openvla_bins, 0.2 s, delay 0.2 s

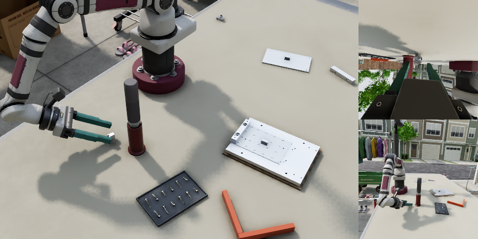R -197 34 1098, 89 25 39, -11 -70 70, 46. Camera 821, 1 -72 -69

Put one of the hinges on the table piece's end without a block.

129 130 128 128 104 101 148
